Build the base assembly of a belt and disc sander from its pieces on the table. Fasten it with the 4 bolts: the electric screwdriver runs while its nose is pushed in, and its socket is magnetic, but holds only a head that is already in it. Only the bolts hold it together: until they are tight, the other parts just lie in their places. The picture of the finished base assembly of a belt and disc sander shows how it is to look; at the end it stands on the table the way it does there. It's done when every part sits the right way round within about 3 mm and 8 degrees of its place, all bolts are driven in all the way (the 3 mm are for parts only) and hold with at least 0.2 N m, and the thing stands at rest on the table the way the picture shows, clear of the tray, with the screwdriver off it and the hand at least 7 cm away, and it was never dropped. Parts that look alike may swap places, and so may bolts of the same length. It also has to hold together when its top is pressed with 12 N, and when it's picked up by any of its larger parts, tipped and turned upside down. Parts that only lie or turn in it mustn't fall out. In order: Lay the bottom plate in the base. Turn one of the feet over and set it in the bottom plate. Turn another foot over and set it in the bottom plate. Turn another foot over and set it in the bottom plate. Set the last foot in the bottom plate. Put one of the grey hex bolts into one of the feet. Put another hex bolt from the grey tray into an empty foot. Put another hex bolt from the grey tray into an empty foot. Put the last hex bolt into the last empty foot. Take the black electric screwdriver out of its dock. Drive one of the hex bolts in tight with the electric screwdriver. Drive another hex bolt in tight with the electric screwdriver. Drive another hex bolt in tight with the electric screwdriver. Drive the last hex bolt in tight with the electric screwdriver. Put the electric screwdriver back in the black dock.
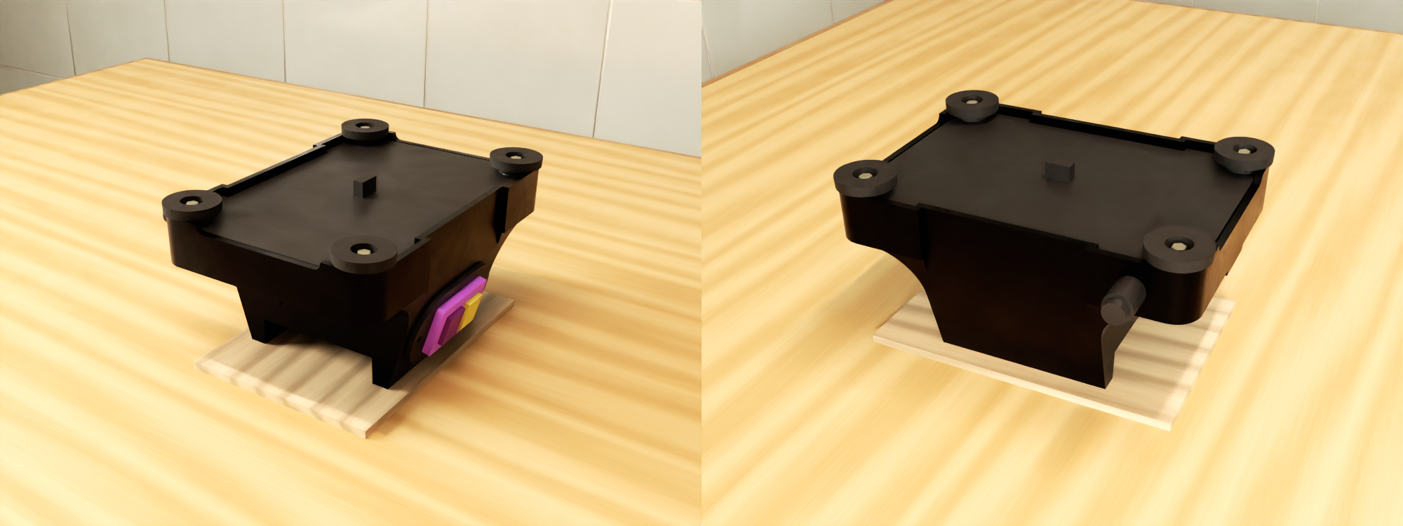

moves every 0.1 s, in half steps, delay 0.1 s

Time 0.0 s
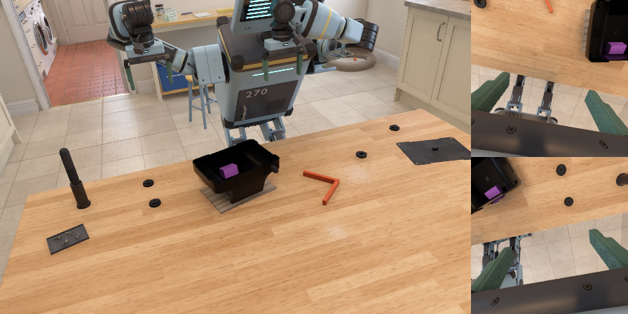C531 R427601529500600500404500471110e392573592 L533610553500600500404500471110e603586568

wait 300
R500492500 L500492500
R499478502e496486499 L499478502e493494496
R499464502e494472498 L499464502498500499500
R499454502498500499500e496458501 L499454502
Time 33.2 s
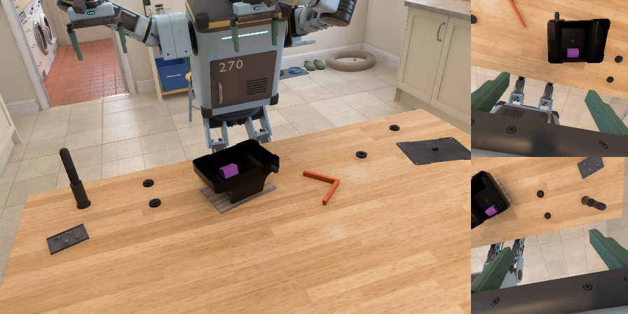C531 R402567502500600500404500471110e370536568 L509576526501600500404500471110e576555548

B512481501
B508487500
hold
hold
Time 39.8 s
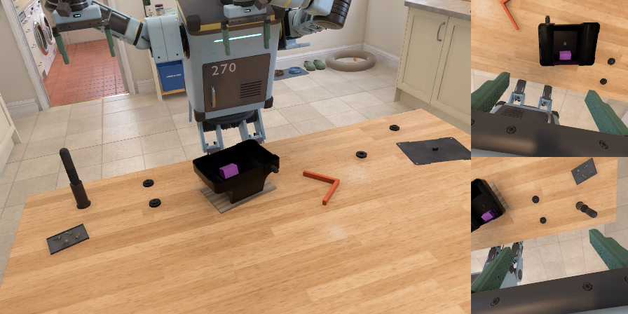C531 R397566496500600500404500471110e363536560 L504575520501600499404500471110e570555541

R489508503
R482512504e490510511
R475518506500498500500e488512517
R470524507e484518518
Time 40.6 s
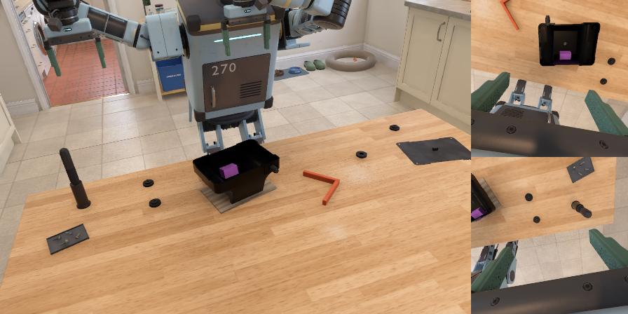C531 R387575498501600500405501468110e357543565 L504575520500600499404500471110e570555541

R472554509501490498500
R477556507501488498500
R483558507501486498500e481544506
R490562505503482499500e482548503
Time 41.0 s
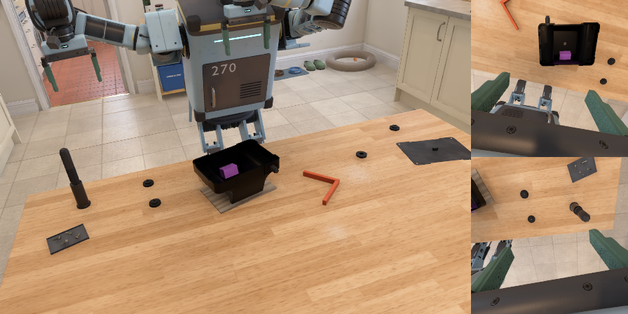C531 R381587500503600500408503461110e353552568 L504575520500600499404500471110e570555541

R499562502503480499500e486550497
R507564498501478498500e490550492
R514558496501476498500e491548491
R518554496501474498500e492544485
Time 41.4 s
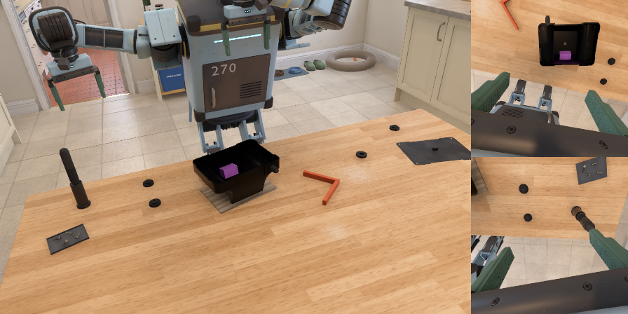C531 R381601500505600502416505447110e350563568 L504576520500600500404500471110e570556541

R523552495500472500500e496540482
R528548492499472502500e498536480
R530542491499472502500e501534477
R530536491497472501500
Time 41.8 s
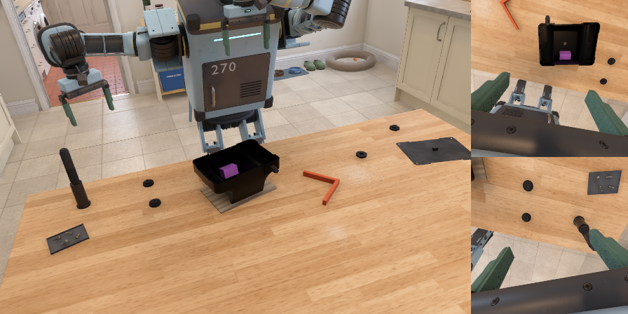C531 R387612499504600503428505430110e349572564 L504576520501600500404500471110e570555541

R530530491497474501500e503524480
R528524492497478501500
R525520494497480501500
R523516495497482503500e504514482
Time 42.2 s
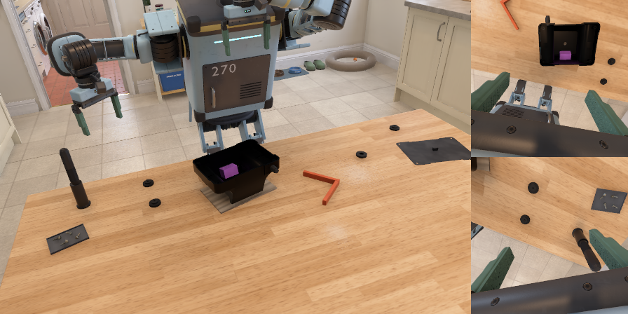C531 R393618497503600501442503418110e349577560 L504575520501600500404500471110e570556540

R519514494499484504500
R514510496499488502500
R509504497497492501500
R506504500
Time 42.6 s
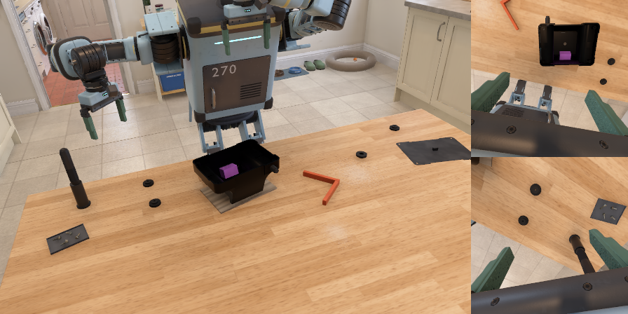C531 R397620496500600500451500413110e350579556 L504575520501600499404500471110e569556540

R503502499500498500500
hold
R500500500
hold
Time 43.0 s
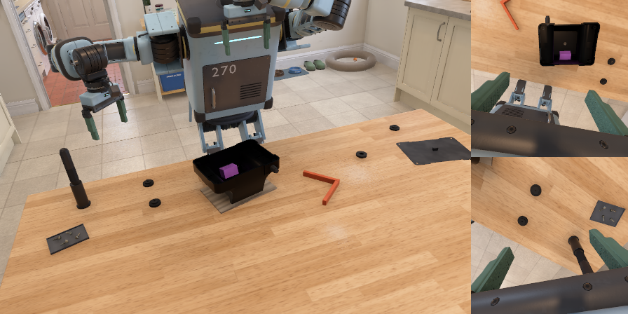C531 R397621496500600500453500412110e350579556 L504575520501600499404500471110e569556540

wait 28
R500502500 L502502501
R500510506 L514508503e520492509
R502524513500500500460 L532516504500498500460e543486517
R505540523500496500460 L554526510500492500460e568478531
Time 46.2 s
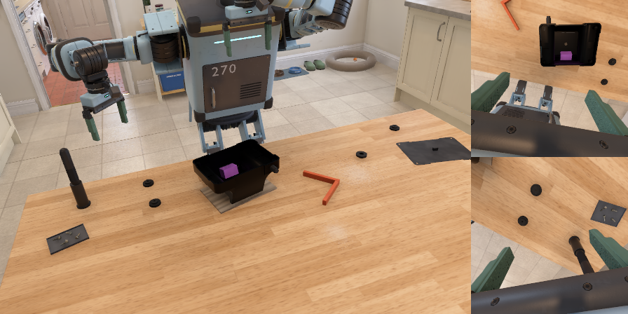C531 R397622496500600500453500412110e350579557 L506576520501600499404500471110e571555541

R510556533500494500460 L570540513500486500460e583478542
R511560537498492499467e492486531 L581536517497482501460e592464558
R514586547502488501500 L591558518502480501460e594502553
R514588547500488500500e497500522 L594554517502480501472
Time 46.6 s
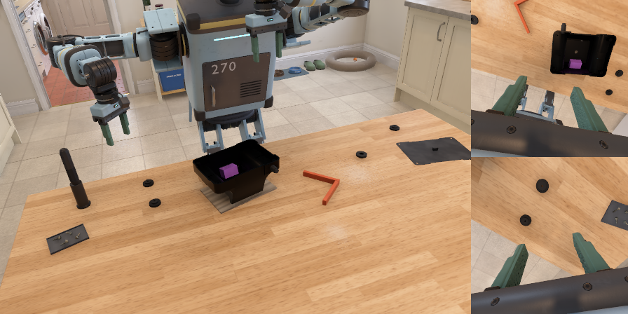C531 R399635504500600500457500410061e349576562 L522586523500600499408500460057e588550550

R512580546500490500500 L591542518500480500500
R512578546498490499500 L591540518500480500500
R515592549502488501500 L594562517504478499500
R513582542500488500500 L592550514500478500500
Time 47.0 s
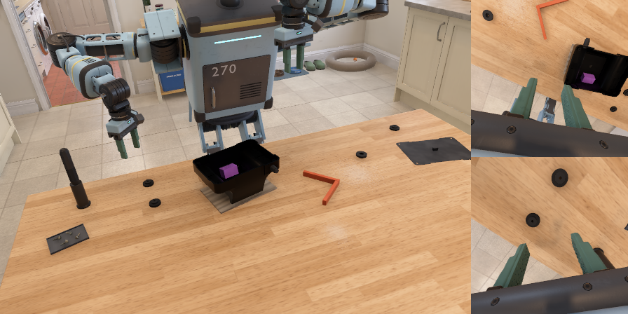C531 R402654514500600500465500406062e348576565 L542596527500600500415500447036e606556561

R512582540500488500500 L593548512500480500500
R511578537500488500500 L594548515501480498500
R509572528500490500500 L594550515501480498500
R505564516500492500500 L592554516500480500500
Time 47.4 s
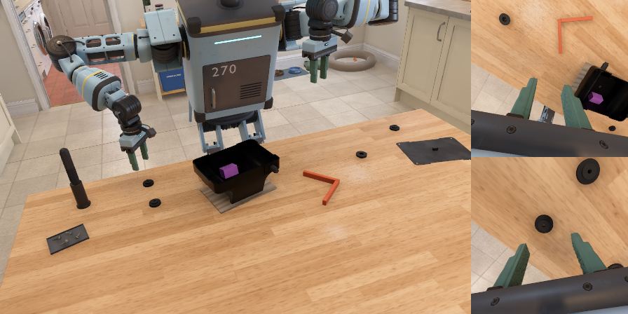C531 R404671522500600500473500404062e349578561 L562607530500600500425500434036e620565574

R502556507500494500500 L591556518500480500500e542532577
R501540503 L591554518501480498500
R501526503 L591550518501478498500
R500512500 L592546516500478500500
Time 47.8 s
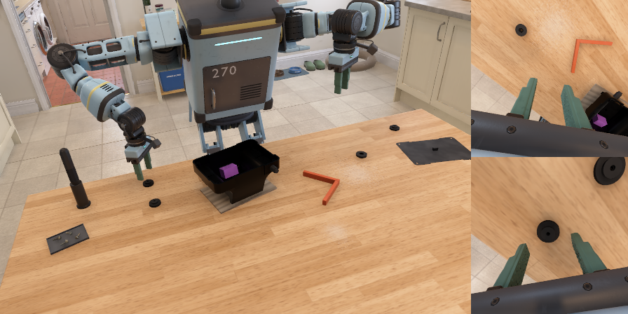C531 R405682524500600500477500403062e350583557 L582619534501600500435500424036e630573591

R500506500 L592550514500480500500
L595550513500480500500
L596550515500480500500
L595550517499480497500
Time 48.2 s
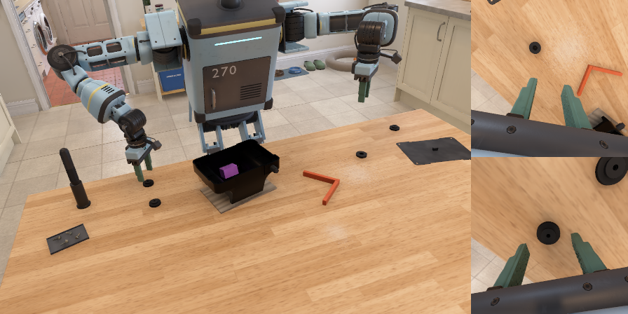C531 R405683524500600500477500403062e350584556 L602630537500600500448500414036e633580605

L593550518499480497500
L591550518500478500500
L591550518500478500500
L589550517500480500500
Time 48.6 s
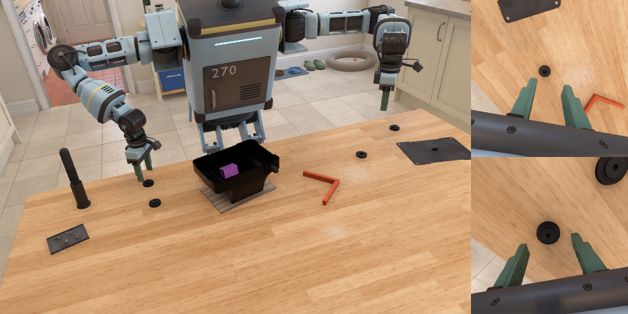C531 R405683524500600500477500403062e350584556 L622640541500600500462500407036e634583616

L589552519501480498500
L588552521501480498500e499502515
L589550519498480499500
L590550515498480499500
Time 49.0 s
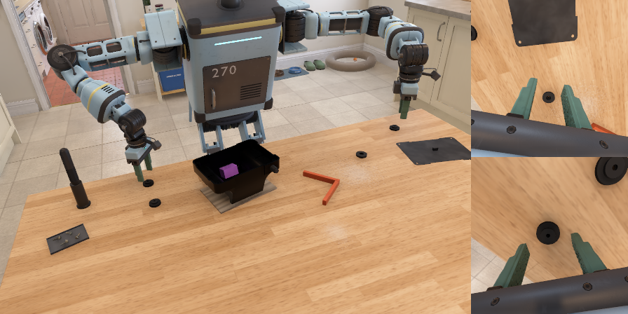C531 R405683524500600500477500403062e350584556 L642652545500600501476501403036e634585621

L592554516501478498500
L592554514501478498500
R500500500 L591556512500480500500
L587560512498482499500
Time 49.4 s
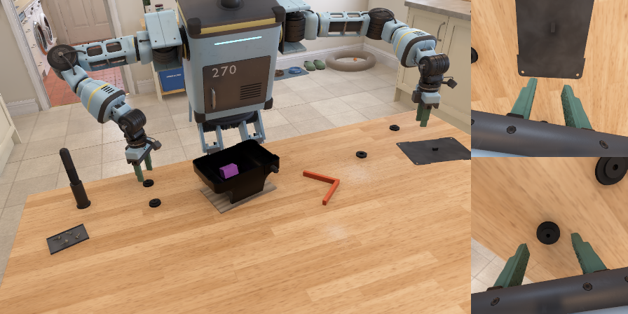C531 R405683524500600500477500403062e350584556 L661663549500600501492501400036e634587618

L580560512499482497500
L559558507501482498500
L535556501500486500500
L516548497500492500500
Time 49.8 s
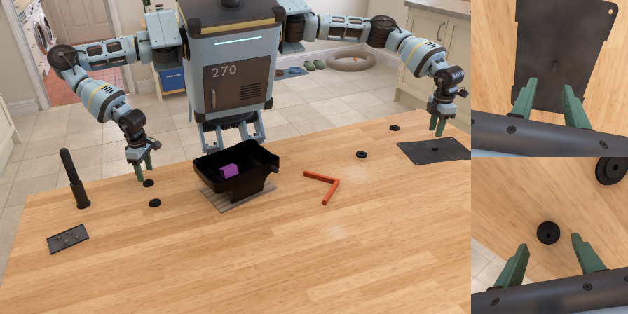C531 R405683524500600500477500403062e350584556 L677676551500600501505501400036e633593609

L505536497
L501520498498498499500
L500508500
hold
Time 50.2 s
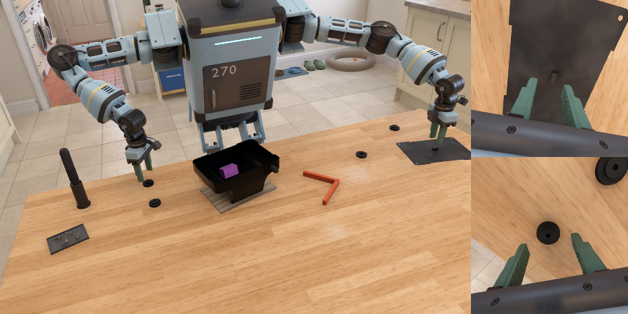C531 R405683524500600500477500403062e350584556 L678682551500600500508500400036e632597605

hold
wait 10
L500500500500500500490
L501508498
L504518495501500498500
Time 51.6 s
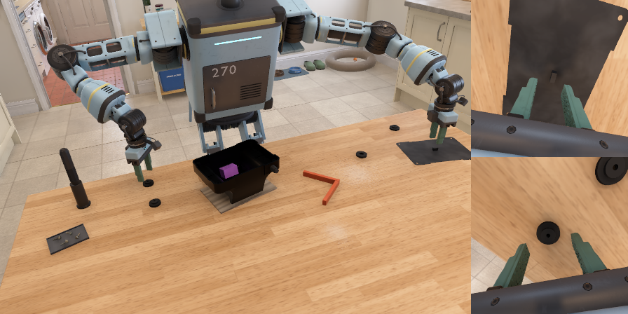C531 R405683524500600500477500403062e350584556 L678683551500600500508500400036e632597605

L505530491
L504538493
L502538494
L501528498
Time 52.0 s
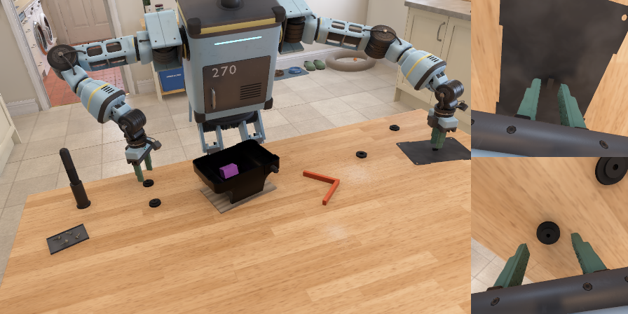C531 R405683524500600500477500403062e350584556 L679688550500600501508501400026e631601600

L500514500
hold
hold
L502500501502502501474
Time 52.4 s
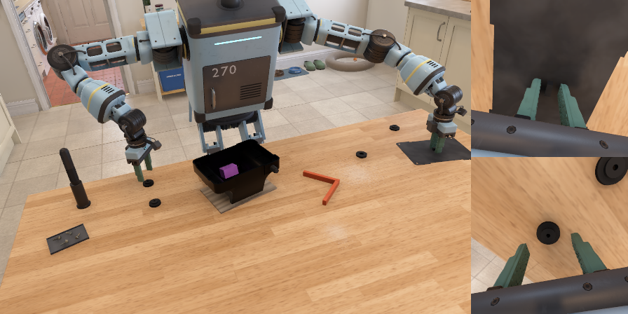C531 R405683524500600500477500403062e350584556 L679692549501600501508500400026e630603598

hold
L500500500500500500500
hold
hold
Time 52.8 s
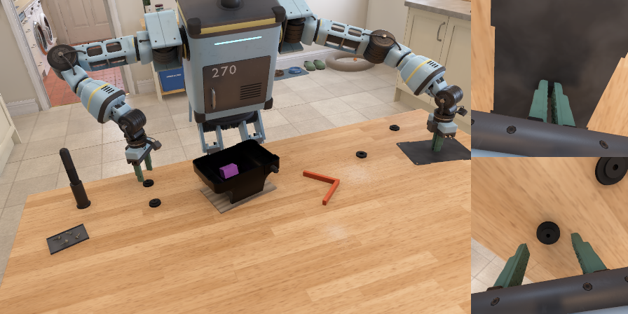C531 R405683524500600500477500403062e350584556 L679692550500600501508501400008e630603598

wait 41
L498494499
L498478499
L502454501e511466518
L499428502500498500500
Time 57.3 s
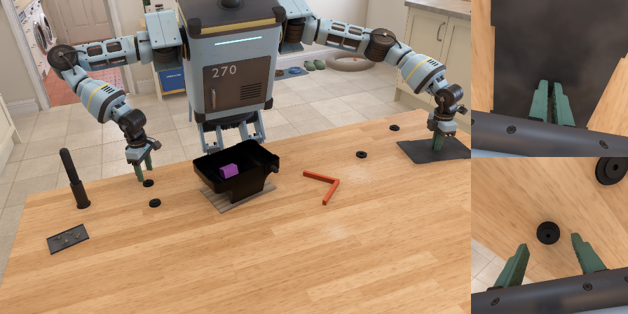C531 R405683524500600500477500403062e350584556 L679689549501600501508501400008e630602599

L489414501500496500500
L467414497500494500500
L444424490500494500500
L423440485500494500500
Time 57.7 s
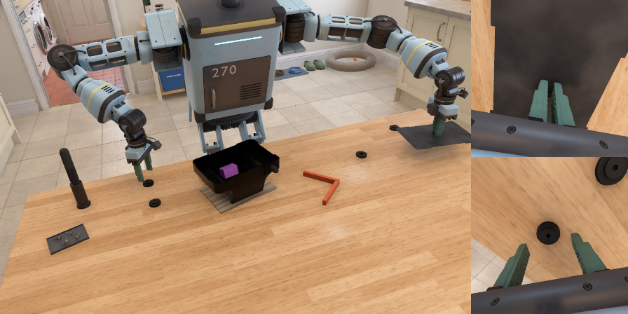C531 R405683524500600500477500403062e350584556 L674672549501600501511501401008e633592607

L408454480499494502500
L401464480501494503500
L401472480501494503500
L399478479500494500500
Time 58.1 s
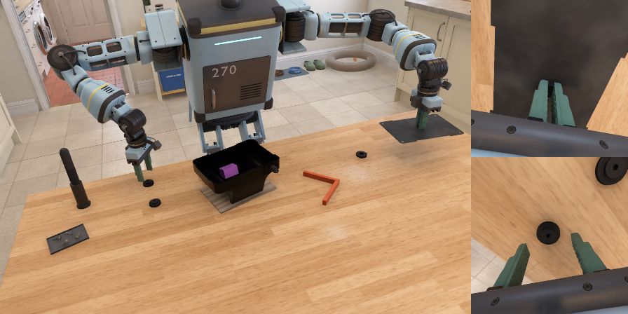C531 R405683524500600500477500403062e350584556 L655663545501600501516501401008e634588615

L400482477500494500500e500492494
L401484475499494502500
L401486473499494502500
L399488475502494501500
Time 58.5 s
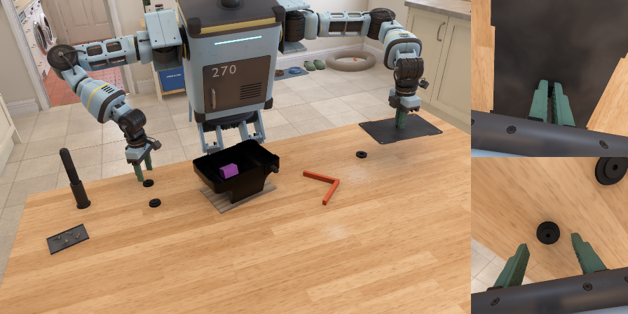C531 R405683524500600500477500403062e350584556 L634660540501600501521501402008e634587615

L398486476502494501500
L398486478499494502500
L399488479499494502500e494496456
L399488479500496500500
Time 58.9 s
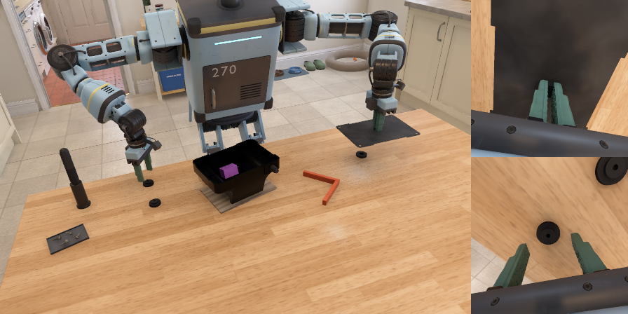C531 R405683524500600500477500403062e350584556 L612657535501600501526501403008e634587608

L398488476500496500500
L398492478500494500500
L399488479500494500500
L399484479499494502500e476496427
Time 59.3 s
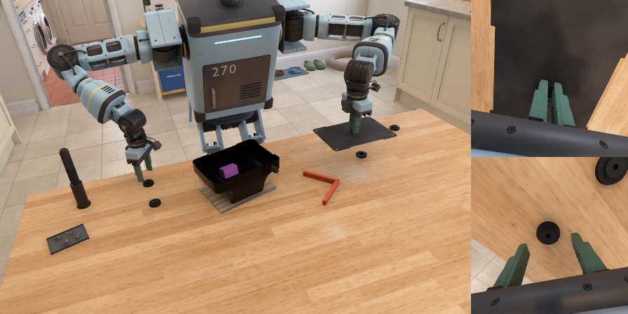C531 R405683524500600500477500403062e350584556 L590656530502600501530501405008e631588595

L400484477499494502500
L400484477500494500500
L400484477500494500500
L399486479502494501500
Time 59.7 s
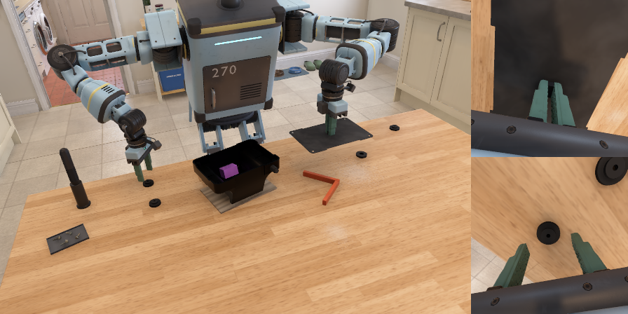C531 R405683524500600500477500403062e350584556 L568652525501600501535500406008e625588578

L399486479500494500500
L399486481500494500500e440496427
L399488481499494502500
L400488477499494502500
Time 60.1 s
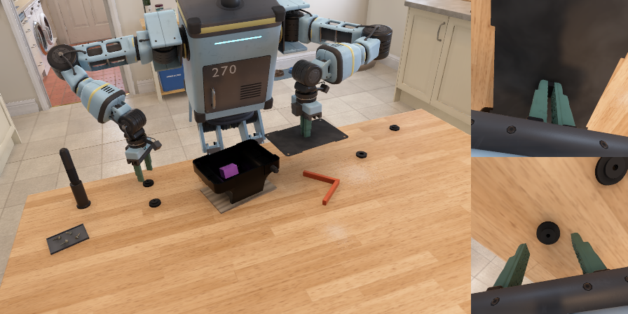C531 R405683524500600500477500403062e350584556 L547650520501600501539501408008e613588562

L398490476500494500500
L399488475500496500500
L400490477500496500500e417494445
L399492479500494500500
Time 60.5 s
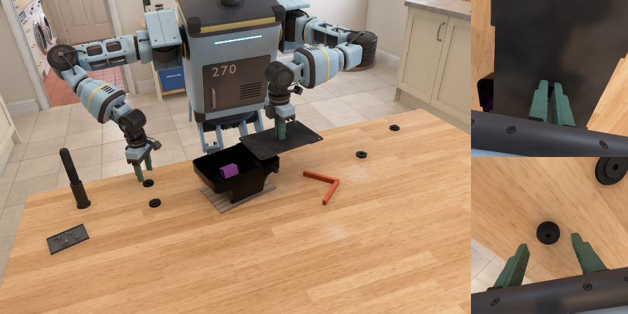C531 R405683524500600500477500403062e350584556 L525648515501600502543501410008e596589547

L399492481499494502500
L399496479499494502500
L404504478498494499500
L406512479498494499500
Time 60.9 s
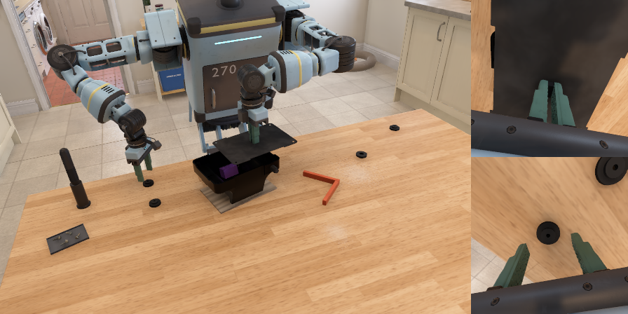C531 R405683524500600500477500403062e350584556 L503648510501600502547501412008e577588538

L421522484499494502500
L453536490
L480544496500498500500
L497540497
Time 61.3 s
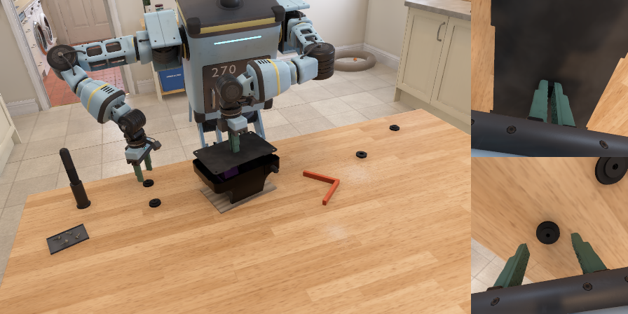C531 R405683524500600500477500403062e350584556 L489654507500600502550501414008e561592535

L500528500
hold
hold
L500498500
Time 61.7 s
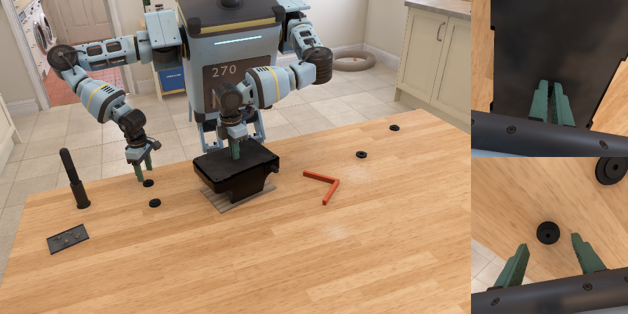C531 R405683524500600500477500403062e350584556 L489659507501600502551501414008e559595535

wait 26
L501498498
L503502499500498500500
L503504499
L500506500
